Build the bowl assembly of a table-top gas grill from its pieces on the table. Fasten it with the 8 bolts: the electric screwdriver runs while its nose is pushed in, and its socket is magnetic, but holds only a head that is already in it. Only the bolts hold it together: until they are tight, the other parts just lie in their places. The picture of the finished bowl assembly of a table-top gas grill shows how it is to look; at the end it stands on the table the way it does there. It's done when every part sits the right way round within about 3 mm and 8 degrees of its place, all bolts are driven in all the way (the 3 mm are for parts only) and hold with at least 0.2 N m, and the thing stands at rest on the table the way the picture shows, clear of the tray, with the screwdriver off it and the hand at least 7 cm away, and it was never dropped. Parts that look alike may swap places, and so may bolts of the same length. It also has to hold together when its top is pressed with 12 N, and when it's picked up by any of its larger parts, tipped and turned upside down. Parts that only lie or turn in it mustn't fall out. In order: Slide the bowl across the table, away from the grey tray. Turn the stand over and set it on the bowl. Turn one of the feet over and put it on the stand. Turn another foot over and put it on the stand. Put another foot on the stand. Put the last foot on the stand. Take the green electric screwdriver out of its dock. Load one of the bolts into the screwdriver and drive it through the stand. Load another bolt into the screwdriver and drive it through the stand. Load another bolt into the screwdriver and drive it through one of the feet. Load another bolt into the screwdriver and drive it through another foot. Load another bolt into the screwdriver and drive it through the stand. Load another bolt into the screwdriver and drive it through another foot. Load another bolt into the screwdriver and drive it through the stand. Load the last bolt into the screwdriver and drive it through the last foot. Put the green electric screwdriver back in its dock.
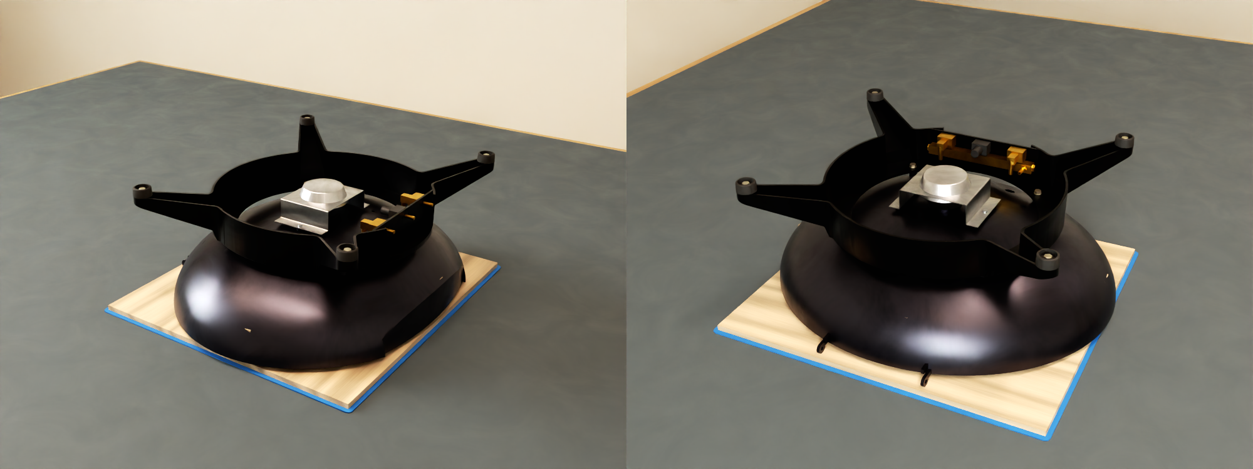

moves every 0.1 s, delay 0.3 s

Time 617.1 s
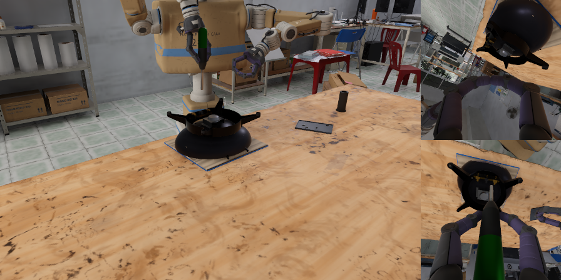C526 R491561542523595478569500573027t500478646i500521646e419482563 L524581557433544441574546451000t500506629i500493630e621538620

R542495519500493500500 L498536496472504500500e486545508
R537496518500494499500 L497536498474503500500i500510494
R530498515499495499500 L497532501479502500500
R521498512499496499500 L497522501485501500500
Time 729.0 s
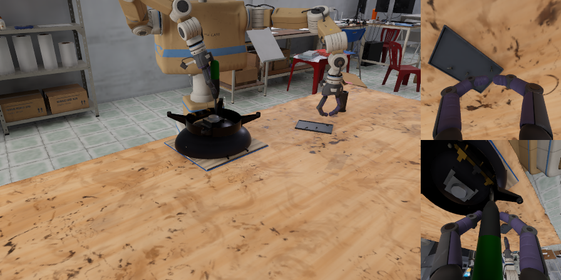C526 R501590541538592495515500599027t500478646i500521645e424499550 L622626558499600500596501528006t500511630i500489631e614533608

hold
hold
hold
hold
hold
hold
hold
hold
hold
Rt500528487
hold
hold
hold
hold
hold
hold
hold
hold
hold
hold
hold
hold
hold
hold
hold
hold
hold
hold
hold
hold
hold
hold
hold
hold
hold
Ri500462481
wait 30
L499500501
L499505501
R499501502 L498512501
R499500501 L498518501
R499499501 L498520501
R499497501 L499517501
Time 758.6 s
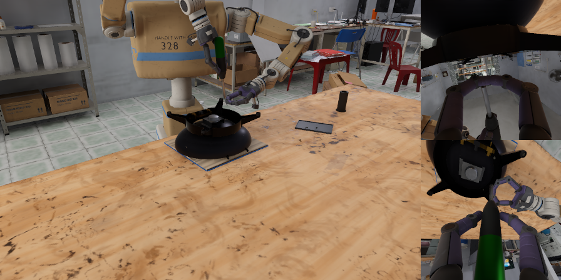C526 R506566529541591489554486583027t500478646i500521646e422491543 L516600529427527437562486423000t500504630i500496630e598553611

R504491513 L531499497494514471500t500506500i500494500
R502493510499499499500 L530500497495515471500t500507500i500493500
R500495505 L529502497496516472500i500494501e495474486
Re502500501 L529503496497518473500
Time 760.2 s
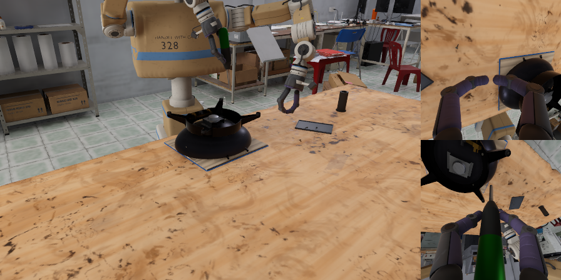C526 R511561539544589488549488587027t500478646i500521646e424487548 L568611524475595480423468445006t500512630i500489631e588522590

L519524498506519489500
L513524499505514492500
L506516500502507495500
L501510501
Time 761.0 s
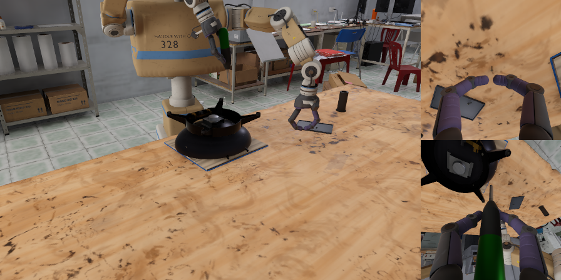C526 R511561539544589488549488587027t500478646i500521646e424486547 L585626522499600500401500486006t500512630i500489631e569533572

hold
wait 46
L498502502
L497508502
L497515502
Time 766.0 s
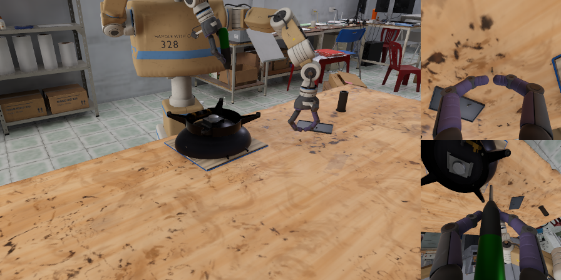C526 R511561539544589488549488587027t500478646i500521646e424486547 L585627522500600500401500486006t500512630i500489631e569534572

L497518502
L497517502500500499500
L497513502
L498508502
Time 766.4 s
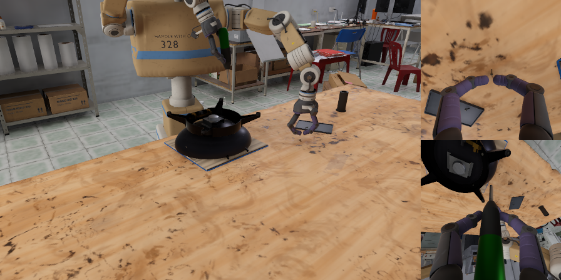C526 R511561539544589488549488587027t500478646i500521646e424486547 L585632522500600500401500486006t500512630i500489631e568536572

L499504501
L499502502
L499501502
L499500502500499500500
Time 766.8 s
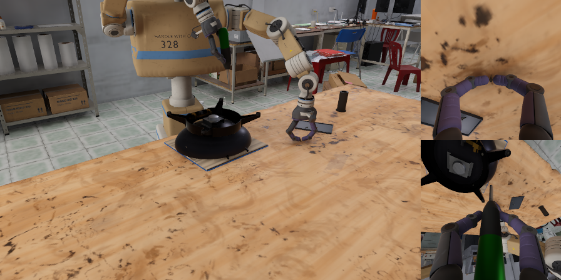C526 R511561539544589488549488587027t500478646i500521646e424486547 L585638522501600500401501486006t500512630i500489631e566542571

hold
hold
Lt500500501
hold
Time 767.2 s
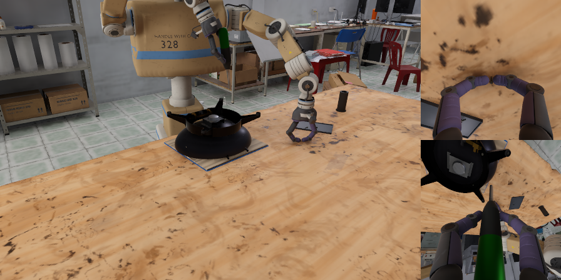C526 R511561539544589488549488587027t500478646i500521646e424486547 L585639522501600500401501485006t500512630i500489630e565543571

hold
Li500499501
hold
hold
hold
hold
hold
hold
hold
Lt500501501
hold
hold
hold
hold
Li500498501
hold
Li500498502
Lt500501502
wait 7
Lt500502501
Li500498501
hold
hold
hold
hold
hold
hold
Lt500498501i500503501
Lt500495500i500505500
hold
Lt500496500i500505500
Lt500499499i500503498
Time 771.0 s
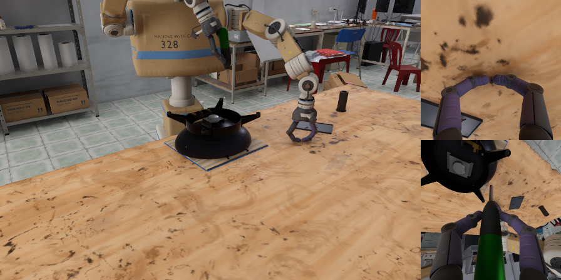C526 R511561539544589488549488587027t500478646i500521646e424486547 L585638522501600500401501485004t500511630i500490631e565543570

Lt500498498i500505497
hold
Lt500497498i500506497
Lt500496498i500507497
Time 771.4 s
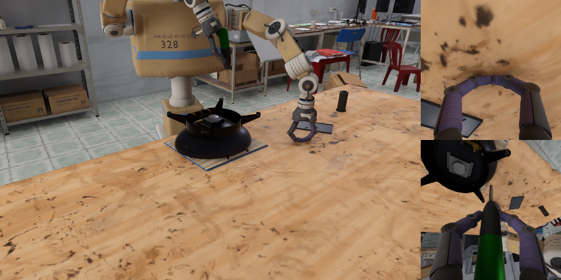C526 R511561539544589488549488587027t500478646i500521646e424486547 L585639522501600500401501485000t500507630i500493630e565543570

hold
Lt500495497i500508496
Li500509495
L497498503t500494496
L497497503i500510494
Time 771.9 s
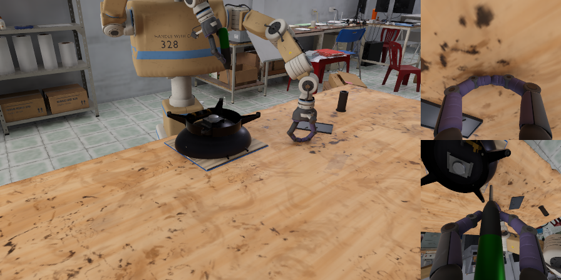C526 R511561539544589488549488587027t500478646i500521646e424486547 L585639522501600500401501485000t500507630i500494630e565543570

L498494502t500493496i500511494
L498490502
L497482503500499501500i500511493
L494474505500496503500
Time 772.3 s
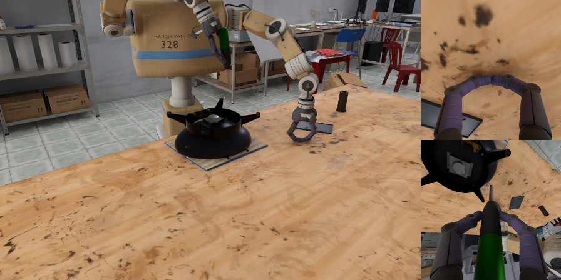C526 R511561539544589488549488587027t500478646i500521646e424486547 L585638522500600500401501485000t500507629i500494630e565543571

L486467508499492506500
L478464512500487510500
L470465514500482515500
L463469517501479519500
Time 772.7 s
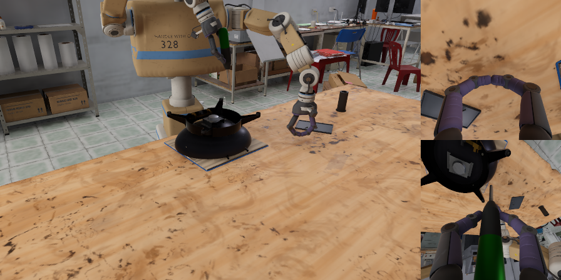C526 R511561539544589488549488587027t500478646i500521646e424486547 L583631523498600500402498482000t500507630i500494631e568537572

L459475518502477520500
L457478518503476521500
L456481517505476522500
L457482515506477523500
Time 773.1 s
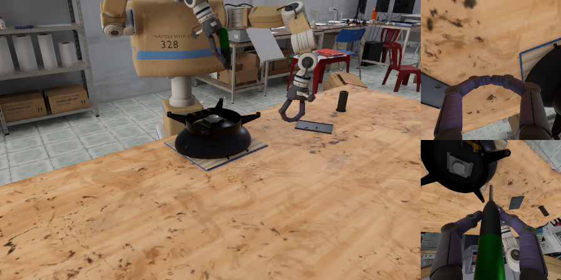C526 R511561539544589488548488587027t500478646i500521646e424486547 L570618528478597496412478458000t500507630i500494631e580528581

L457484514506477524500
L457484514507477524500
L459485512508477524500
L462486510509479524500
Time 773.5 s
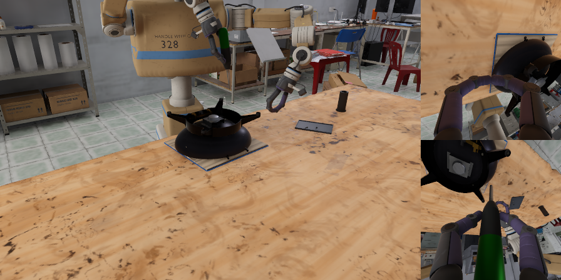C526 R511561539544589488548487587027t500478646i500521646e424486547 L553611534453588490440460431000t500507630i500494631e590531592

L464488509510480525500
L467490508510480525500
L470492507510481525500
L473494507510482525500
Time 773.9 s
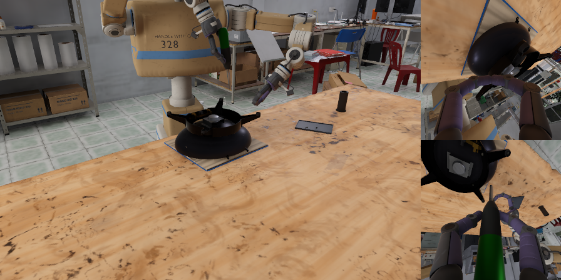C526 R511561539544589488548488587027t500478646i500521646e424486547 L537604538432571481478455413000t500507630i500494631e597539603

L476497507511484526500
L479500507511485526500
L483505506511486525500
L486509505511487524500
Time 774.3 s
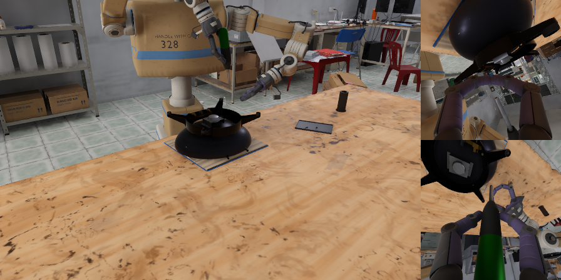C526 R511561539544589488548488587027t500478646i500521646e424486547 L525601540418549470515468407000t500507630i500494631e599548612

L489508504509490520500
L492503503506493515500
L494498502503496509500
L496494501501498504500
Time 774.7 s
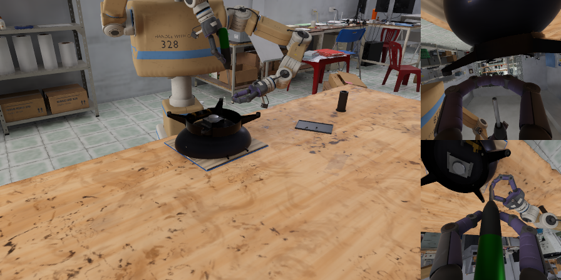C526 R511561539544589488549488587027t500478646i500521646e424486547 L519603542412525460539492408000t500507630i500494631e598558619

L497494501
L498496501
hold
hold
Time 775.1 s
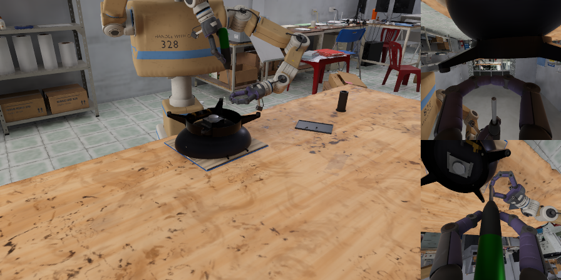C526 R511561539544589488549488587027t500478646i500521646e424486547 L517602542411518457544501410000t500507630i500494631e597563621

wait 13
R499499501
R500503503
R500508505
R501512506
R501513505
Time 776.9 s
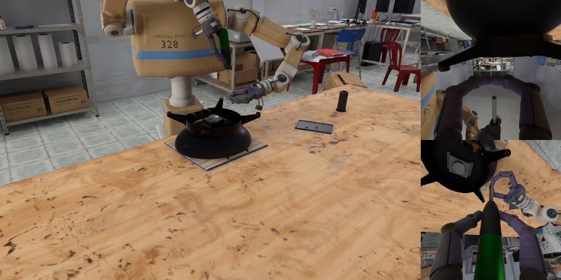C526 R511561539544589488549488587027t500478646i500521646e424487547 L517602542412517457544500410000t500507630i500494631e597563622

R501511504
R500508502
R499506501
R498504501
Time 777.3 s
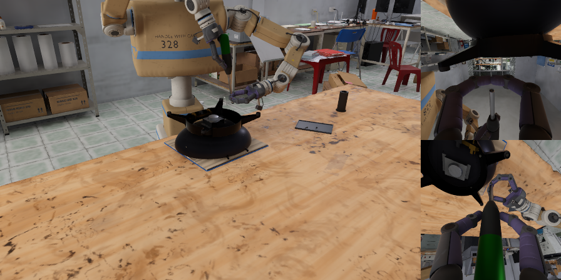C526 R512567541544589488549488587027t500478646i500521646e426489546 L517602542412517457544500410000t500507630i500494631e597563622

R498503501
R499502501
R499502501
Ri500461478
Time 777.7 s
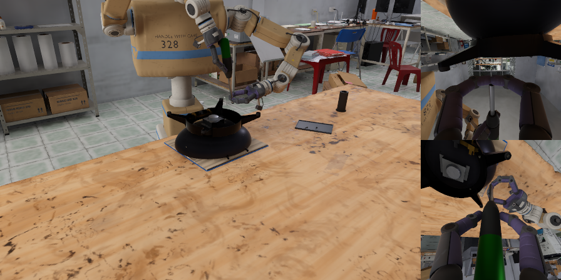C526 R512569541544589488549488587027t500478646i500521646e428491545 L517602542412518457544500410000t500507630i500494631e597563621

R498501501 L499497500
hold
hold
hold
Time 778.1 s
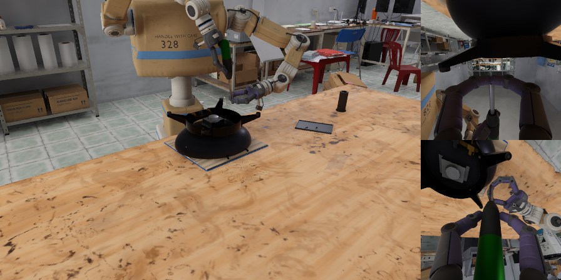C526 R513571541544589488549488587027t500478646i500521646e428491545 L517602542412518457544500410000t500507630i500494631e597563622

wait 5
R499498501500499500500
R498498501499493500500
R498498501498486499500
R497499500497482499500
R497499499497480499500
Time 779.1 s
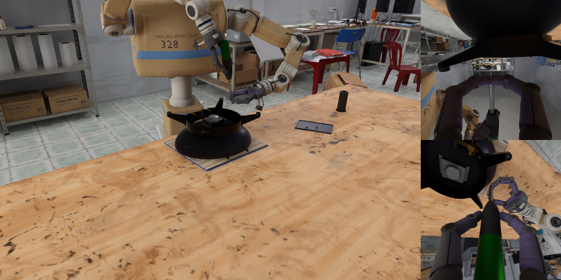C526 R512571541544589488548488587027t500478646i500521646e428492545 L517602542412517457544500410000t500507630i500494631e597563621

R498498499497479499500
R499498498497480498500e496503496
R500499499497481498500
R500498500497481499500
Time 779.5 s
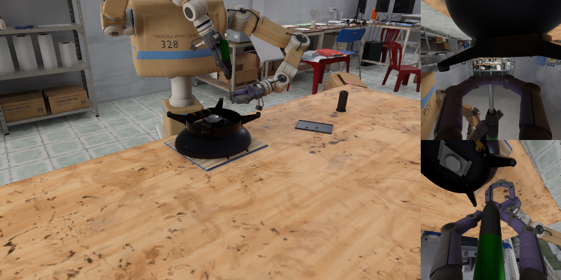C526 R512571541547588497523491597027t500478646i500521646e425492542 L517602542412517457544500410000t500507630i500494631e597563621

R499498501497480499500
R499498501497479499500
R498498500497480498500
R499497500497480498500
